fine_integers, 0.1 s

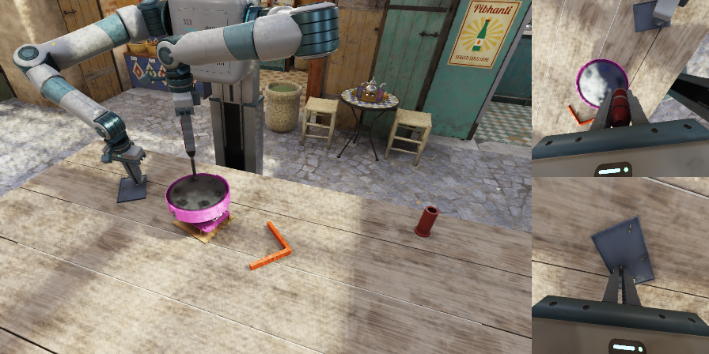R 437 -165 19, -20 -2 -98, 10 -99 0, 8. L 473 116 256, -1 0 -100, -82 -57 1, 30. Base. Camera 1125 577 698, -76 -26 -59, -33 94 2
43683,-16486,1880,31079,1559,-3189,800,47298,11632,25592,27820,-14468,-182,2967,0,0,0

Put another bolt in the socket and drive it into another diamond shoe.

43716,-16412,1778,31086,1569,-3192,900,47293,11627,25511,27810,-14461,-160,1965,0,-22,-3
